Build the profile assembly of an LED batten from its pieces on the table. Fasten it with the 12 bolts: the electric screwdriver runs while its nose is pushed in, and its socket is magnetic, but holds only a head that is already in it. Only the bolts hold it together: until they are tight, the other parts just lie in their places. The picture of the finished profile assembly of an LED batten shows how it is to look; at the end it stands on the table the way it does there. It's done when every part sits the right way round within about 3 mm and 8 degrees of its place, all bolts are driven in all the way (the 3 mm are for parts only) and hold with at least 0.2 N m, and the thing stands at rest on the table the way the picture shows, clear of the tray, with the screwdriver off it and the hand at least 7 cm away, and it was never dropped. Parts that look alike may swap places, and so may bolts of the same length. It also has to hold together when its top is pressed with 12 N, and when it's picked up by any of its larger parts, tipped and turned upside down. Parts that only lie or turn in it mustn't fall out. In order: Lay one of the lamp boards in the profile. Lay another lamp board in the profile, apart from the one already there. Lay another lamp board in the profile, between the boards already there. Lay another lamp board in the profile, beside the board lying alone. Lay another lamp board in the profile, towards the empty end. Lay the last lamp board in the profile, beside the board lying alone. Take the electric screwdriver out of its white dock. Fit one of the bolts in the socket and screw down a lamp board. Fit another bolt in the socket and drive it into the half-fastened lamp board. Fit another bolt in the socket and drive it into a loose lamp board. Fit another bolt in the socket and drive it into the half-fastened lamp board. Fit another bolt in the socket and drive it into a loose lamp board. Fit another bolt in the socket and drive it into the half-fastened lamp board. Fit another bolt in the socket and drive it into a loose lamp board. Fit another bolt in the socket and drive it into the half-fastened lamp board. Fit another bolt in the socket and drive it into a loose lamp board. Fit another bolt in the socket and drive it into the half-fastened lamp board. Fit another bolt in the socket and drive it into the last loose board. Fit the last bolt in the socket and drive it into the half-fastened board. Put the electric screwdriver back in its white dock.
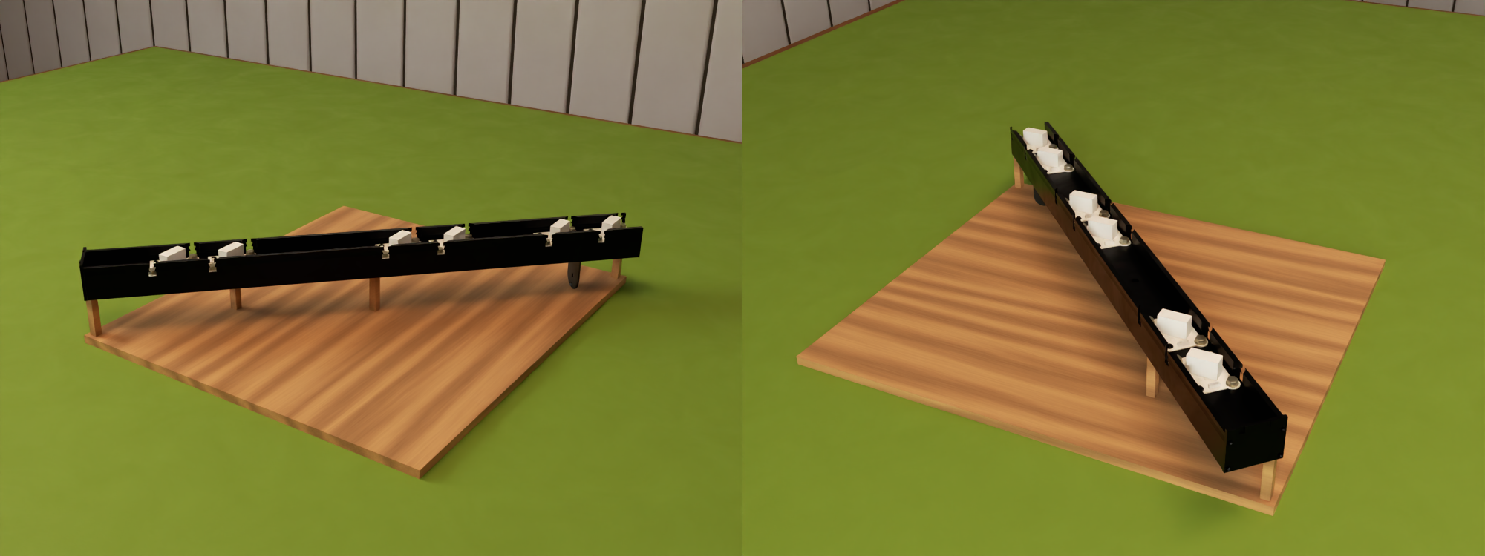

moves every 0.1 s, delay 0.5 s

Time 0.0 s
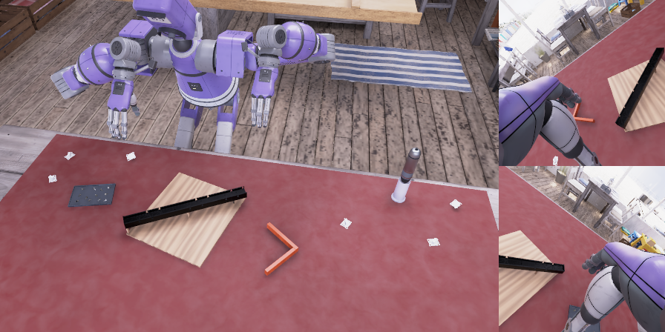C544 R409696499500600500481500402096t515488623i521606624m504606625r487607622e351686543 L510688503500600500519500598096t515512623i521394624m504394625r487393622e565673572

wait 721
R500496500e498492502 L500496500
R500489501e496481505 L500489501
R500481501499500500500e496473507 L500482501e500478505
R500475501e498468507 L500476501499500500500e501470506
R500472500e498465508 L500472500e501465506
R500470500e499463508 L500470500e501461506
R500469500e499463507 L500470500e502461505
R500469500e499464507 L500470500e503461505
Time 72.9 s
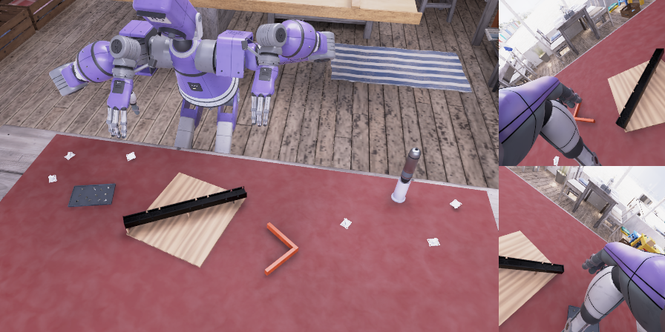C544 R409694499500600500481500402096t515488623i521606624m504606625r487607622e351682544 L510685503500600500520500598096t515512623i521394624m504394625r487393622e564670573

R500473500e499468506 L500473500e504463504
R500479499e499474505 L500478500e505467502
R500486499e499481503 L500486499e506474500
Le506484499
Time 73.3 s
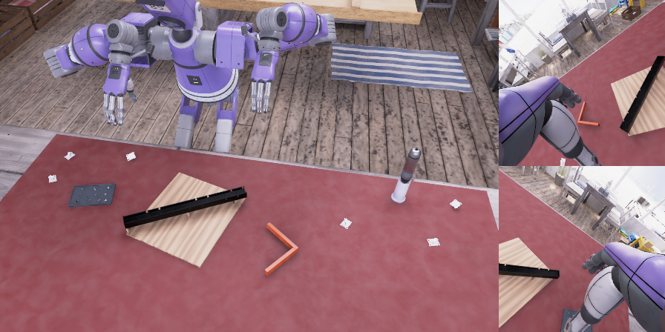C544 R409681500499600499481499402096t515488623i521606624m504606625r487607622e350667547 L510673503500600499520500598096t515512623i521394624m504394625r487393622e563656576

R500501499501500500500 L500500499500500500500
hold
hold
hold
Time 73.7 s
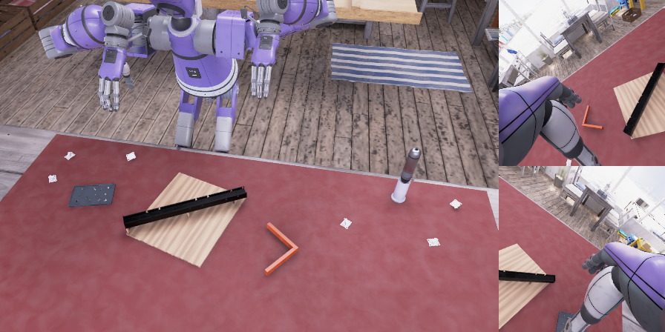C544 R409669500500600499481499402096t515488623i521606624m504606625r487607622e350652550 L510661504500600499520500598096t515512623i521394624m504394625r487393622e562641579

hold
hold
hold
B500502500
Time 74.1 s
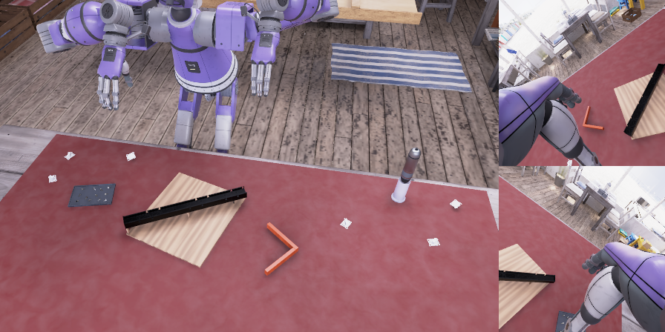C544 R409669499500600501481500402096t515488623i521606624m504606625r487607622e349649551 L510660503500600500520500598096t515512623i521394624m504394625r487393622e563637579

L500500500 B500507500
B499513500
B499519500
B498524500
B498528500
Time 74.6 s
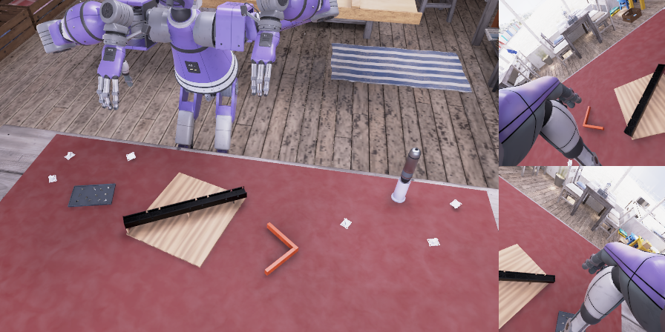C544 R409668499500600500481500402096t515488623i521606624m504606625r487607622e349649551 L510660503500600500519500598096t515512623i521394624m504394625r487393622e562637579

B498532500
B498534500
B498534500
B498533500
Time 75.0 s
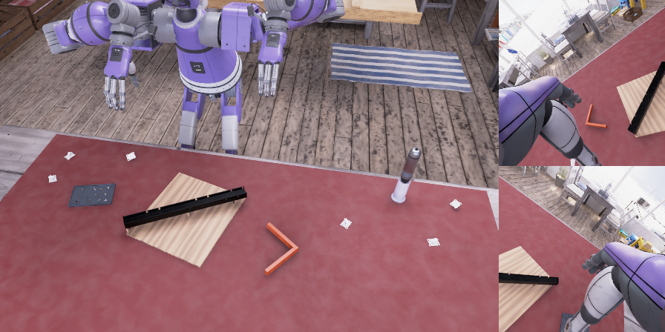C544 R415668498500600500481500402096t515488623i521606624m504606625r487607622e355649550 L516660502500600500519500598096t515512623i521394624m504394625r487393622e568637579

B498533500
B499531500
B499527500
B499522500
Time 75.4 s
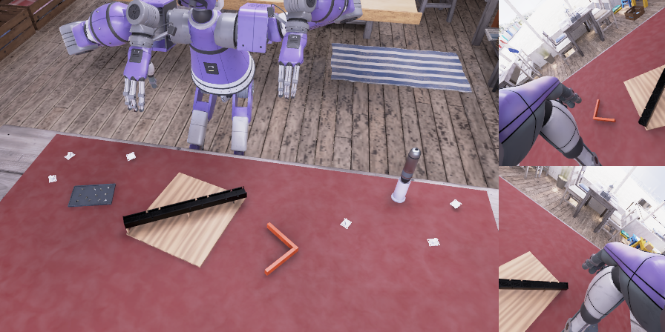C544 R429668496500600500481500402096t515488623i521606624m504606625r487607622e368649549 L530660500500600500519500598096t515512623i521394624m504394625r487393622e581637577

B499518500
B499512500
B499506500
hold
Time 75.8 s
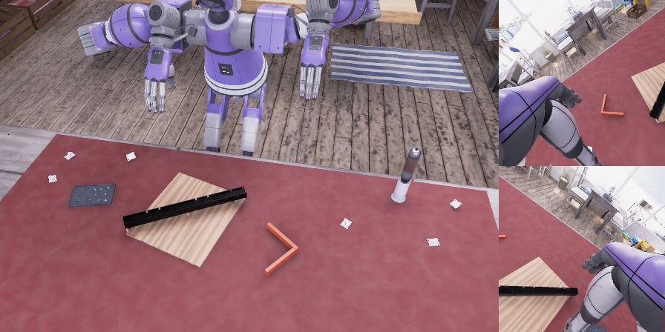C544 R444668494499600500481500402096t515488623i521606624m504606625r487607622e383649547 L545660498500600500519500598096t515512623i521394624m504394625r487393622e596637575

hold
hold
hold
hold
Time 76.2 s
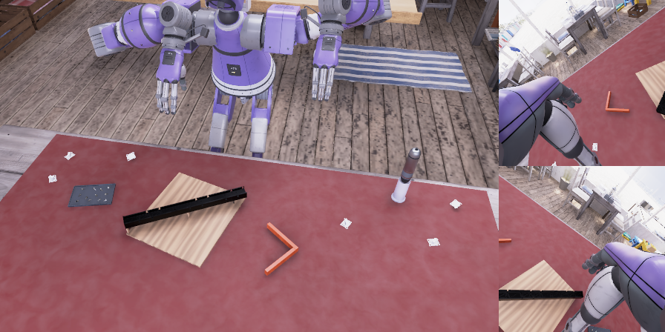C544 R451668493499600500481500402096t515488623i521606624m504606625r487607622e391649545 L552660497500600500519500598096t515512623i521394624m504394625r487393622e604637574

hold
hold
hold
hold
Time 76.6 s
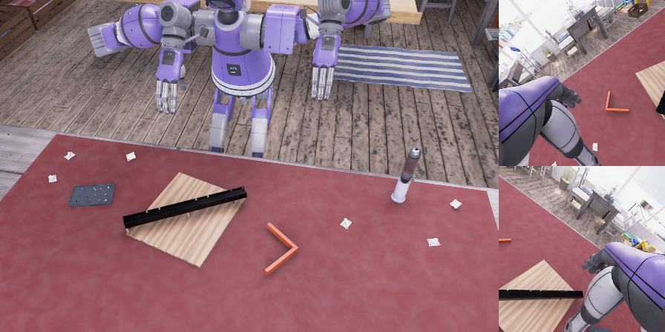C544 R450668494500600500481500402096t515488623i521606624m504606625r487607622e391649545 L551660497500600500519500598096t515512623i521394624m504394625r487393622e604637574

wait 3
Li499500500m500505500r500501500
Li497500500m500529496r500518501
Li496500500m501553477r500547490
Li495500500m502552460r502562461
Lm502530456r503543450
Lr502517458
Lm500501489
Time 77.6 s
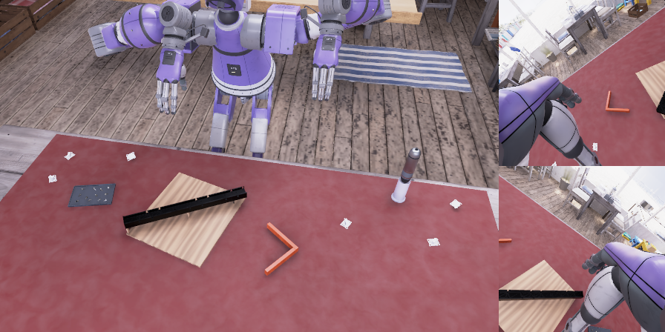C544 R450668494500600500481500402096t515488623i521606624m504606625r487607622e391649545 L551660497500600500519500598096t515512623i521394624m504395625r487393622e604637574

Lm500501497r500500493
hold
hold
hold
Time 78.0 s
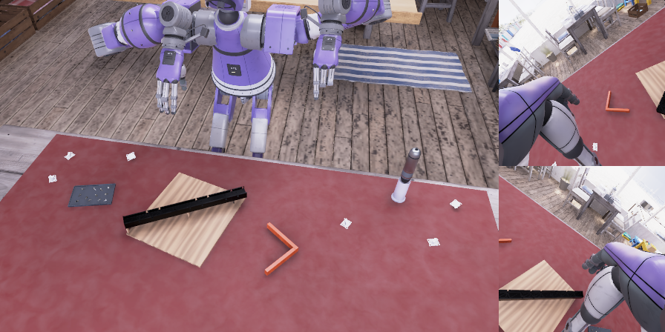C544 R450668494500600500481500402096t515488623i521606624m504606625r487607622e391649545 L551660497500600500519500598072t515512623i515395624m506455586r489458586e604637574

hold
L501501500500499500500
L504506501500496500500
L508513503500493500500
L513522505500489500500
L516529506500486500500e510536498
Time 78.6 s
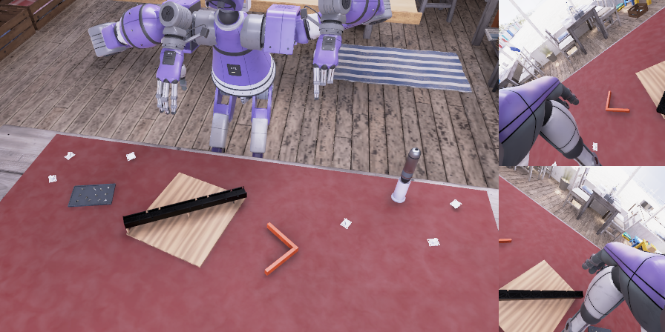C544 R450668494500600500481500402096t515488623i521606624m504606625r487607622e391649545 L551660497500600500519500598072t515512623i515395624m506457575r490460566e604637574

L516531506500485500500e507522507
L517534504500483499500
L520536504501481499500
L520539502501479500500
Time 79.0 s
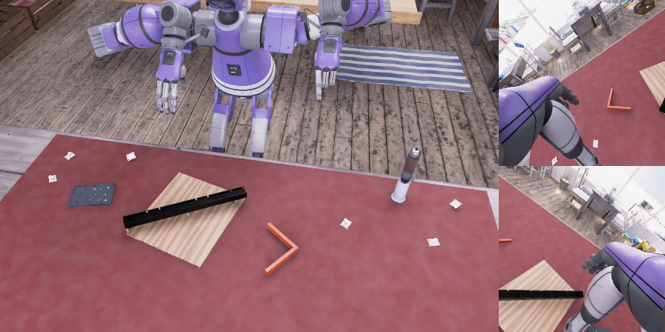C544 R450668494500600500481500402096t515488623i521606624m504606625r487607622e391649545 L553663498500600500514500599072t515512623i515395624m506457575r490460566e605640574

L520542498500477500500
L519545492500476500500
L517546487500476500500
L515545483500475499500
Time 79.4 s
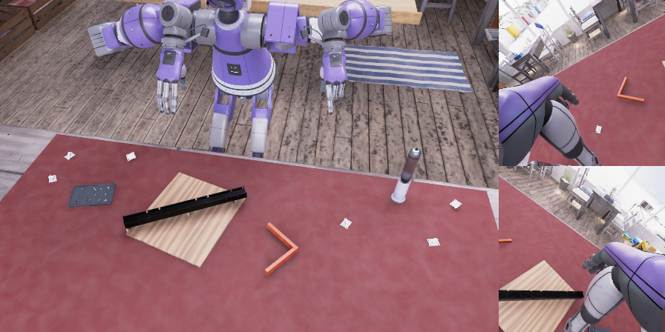C544 R450668493500600500481500402096t515488623i521606624m504606625r487607622e391649546 L560676500500600499490501600072t515512623i515395624m506457575r490460566e609649577

L512543479500476499500
L510542476500477500500
L508542473500477500500
L505540470500477499500e480562462
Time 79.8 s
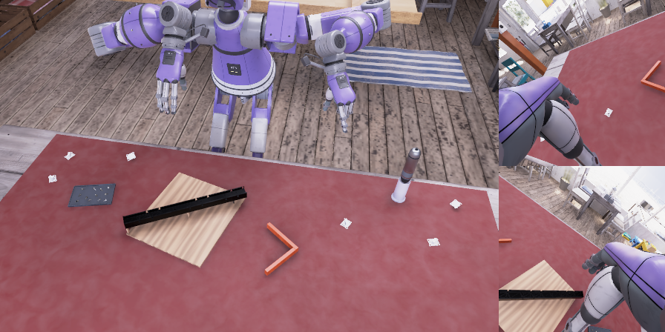C544 R450668494500600500481500402096t515488623i521606624m504606625r487607622e391649546 L569694499500600500458500591072t515512623i515395624m506457575r490460566e608647579

L503538469500477499500
L503537468500478499500
L504536469500478499500
L504536469499478499500
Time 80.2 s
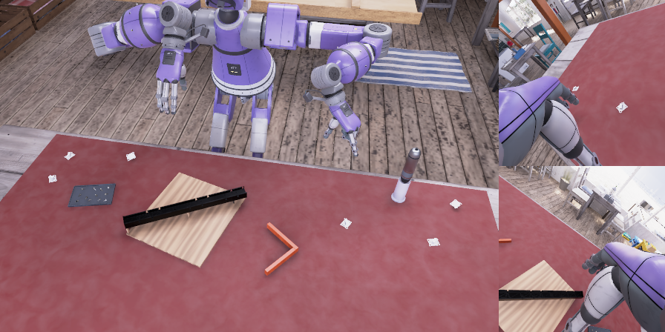C544 R450668494500600500481500402096t515488623i521606624m504606625r487607622e391649546 L575714490499600500428499570072t515512623i515395624m506457575r490460566e608666564

L504537469499478500500t500497501i500508502
L507538471500479500500t500492502i500514502
L510537475500481500500t500489501i500516501
L508528483499486500500t500488500i500512500
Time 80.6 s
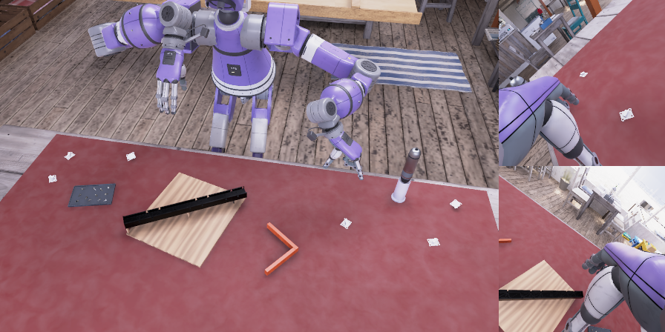C544 R450668494500600500481500402096t515488623i521606624m504606625r487607622e391649545 L577731477499600500409499541072t515512623i515395624m506457575r490460566e597689549

L505517491499491499500t500490500i500511500
L503508497t500489500i500512500
L501503499500499500500t500488500i500512500
Lt500489500i500512500
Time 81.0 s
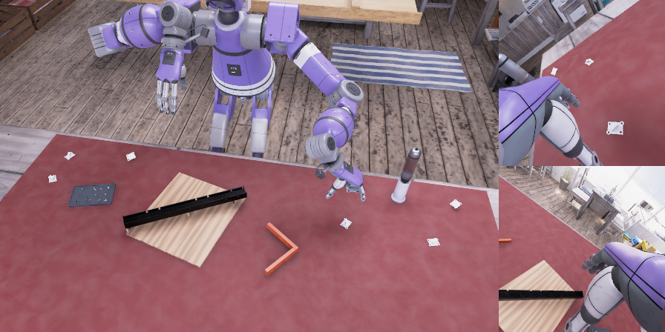C544 R450668494499600500481500402096t515488623i521606624m504606625r487607622e391649545 L580747463500600500400500509064t515509624i515403625m506457575r490460566e582701536

Lt500490500i500513500
Lt500491500i500506500
Lt500490500i500506500
Lt500489500
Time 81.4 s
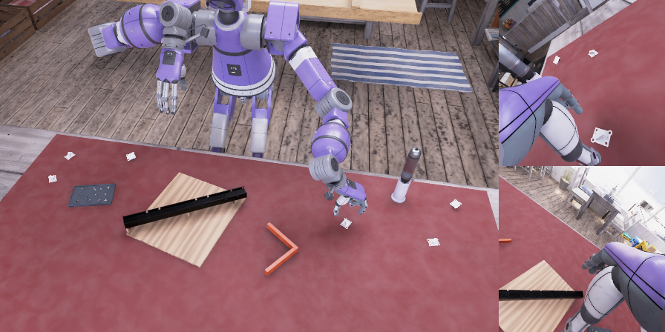C544 R450668494500600500481500402096t515488623i521606624m504606625r487607622e391649545 L583756459500600500400500494042t515495625i515419626m506457575r490460566e573703531

Lt500495499i501509498m500500499r500500499
Lt501482495i503520493m500500497r500500497
Lt500498500i500499500m500499500r500501500
Lr500500501
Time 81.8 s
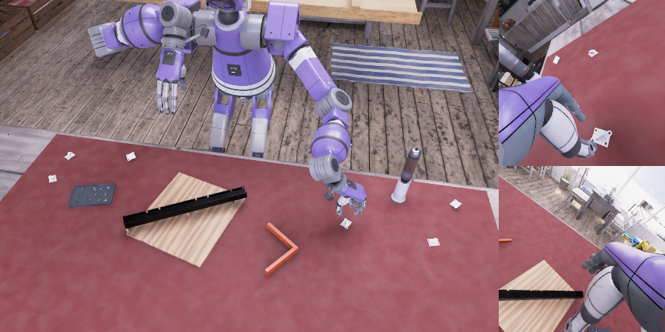C544 R450668494500600500481500402096t515488623i521606624m504606625r487607622e391649545 L583756458500600500400500493021t515481625i515433626m506457574r490460566e573703531

Lm500500502
hold
hold
hold
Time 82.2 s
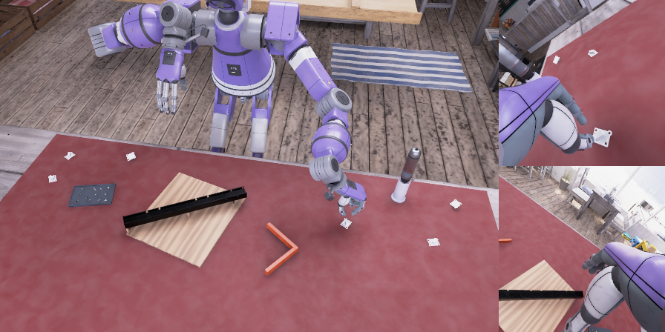C544 R450668494500600500481500402096t515488623i521606624m504606625r487607622e391649545 L583756458500600500400500493004t516469623i516444623m506457573r490460565e573703531

hold
hold
hold
hold
hold
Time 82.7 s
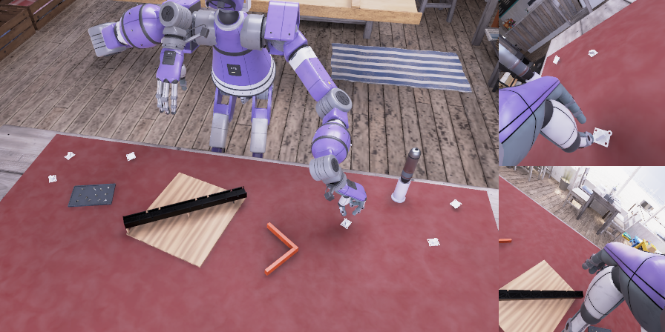C544 R450668494500600500481500402096t515488623i521606624m504606625r487607622e391649545 L583756458500600500400500493009t515470625i516437625m506456575r490460566e573703531

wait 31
L499501500
L499504499
L498508497
L497512496500499500500
L498514497
L500512498
L500511500
L500508500
L500505500
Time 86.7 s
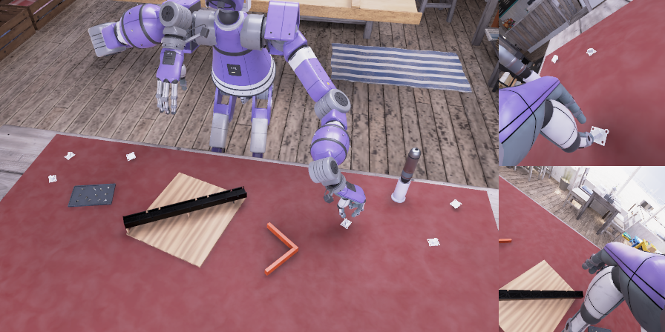C544 R450668494500600500481500402096t515488623i521606624m504606625r487607622e391649545 L582758458500600500400500493009t515470625i516437625m506456575r490460566e572704530

hold
hold
Lt500496500i500502500
Lt500494500i500504500
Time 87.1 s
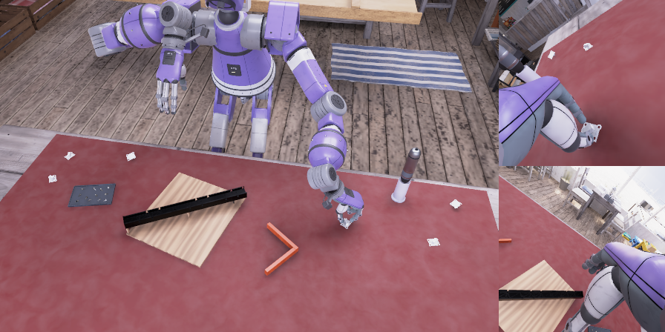C544 R450668494500600500481500402096t515488623i521606624m504606625r487607622e391649545 L582764457500600500400500492009t515470625i516437625m506456575r490460566e569705529

Lt500494500i500504500
Lt500495500i501505500
Lt500495500i501505500
Lt500495500i501505500
Lt500498499i500502499
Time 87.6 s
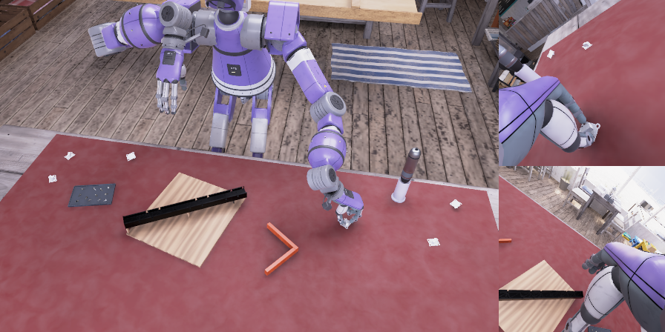C544 R450668494500600500481500402096t515488623i521606624m504606625r487607622e391649545 L582764457500600500400500492008t515470625i516437625m506456575r490460566e569705529

Lt500494497i500506497m500500498r500500498
Lt501493497i501507497m500500497r500500497
Lt500492498i501507498m500500497r500500497
Lm500500497r500500497
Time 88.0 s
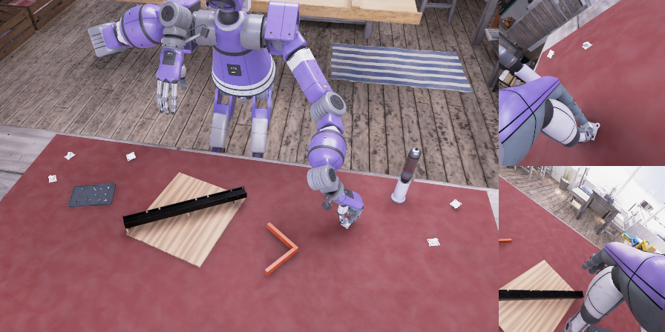C544 R450668494500600500481500402096t515488623i521606624m504606625r487607622e391649545 L582764457500600500400500492000t515463625i516443626m506457575r490460566e569705529

Lt501493498m500500497r500500497
Lm500500497r500500497
Lm500500497r500499497
Lm500500497
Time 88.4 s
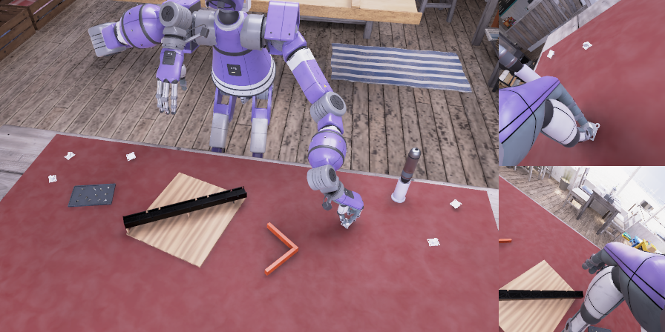C544 R450668494500600500481500402096t515488623i521606624m504606625r487607622e391649545 L582764457500600500400500492000t515462624i516444625m506456573r490460564e569705529

Lm500500497r500499498
Lm500500497r500499498
Lm500499498r500499499
hold
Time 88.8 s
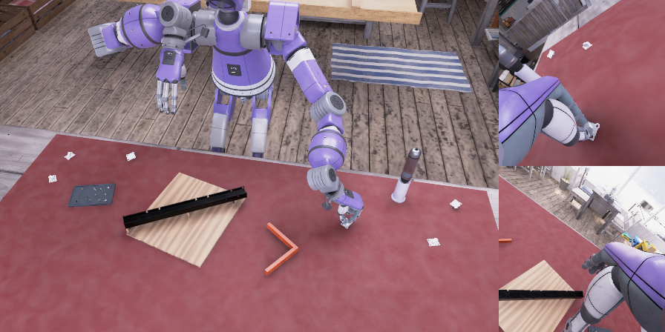C544 R450668494500600500481500402096t515488623i521606624m504606625r487607622e391649545 L582764457500600500400500492000t515462624i516444625m506456569r490460560e569705529

hold
hold
hold
hold
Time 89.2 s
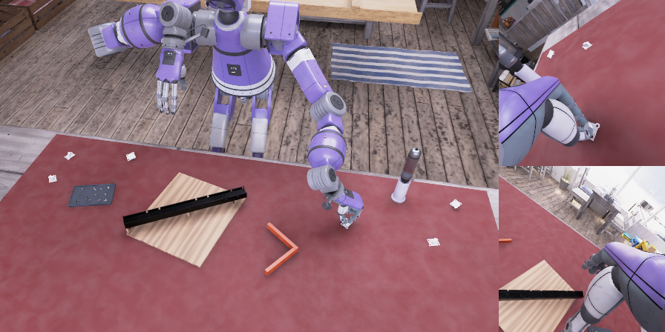C544 R450668494500600500481500402096t515488623i521606624m504606625r487607622e391649545 L582764457500600500400500492000t515462624i516444625m507456565r490458557e569705529

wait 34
L500498500
L500496499
L500491500
L500487500
L500480500500502500500e510491501
L499471501500503500500
L494469502500504500500
L486471503500505500500
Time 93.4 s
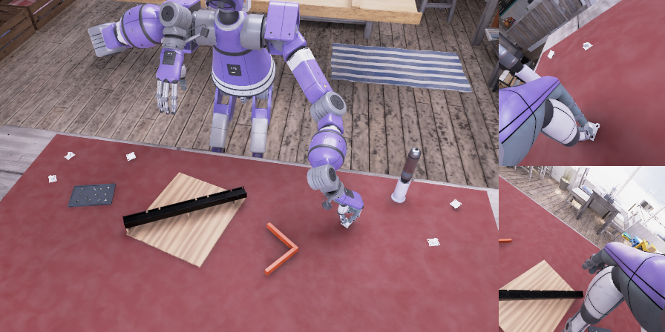C544 R450668494500600500481500402096t515488623i521606624m504606625r487607622e391649545 L582764457500600500400500493000t515462624i516444625m507455565r490458557e569705529

L473479504501506500500
L459488506501506501500i501507498
L451495507500506501500
L451498506500506500500e488501492
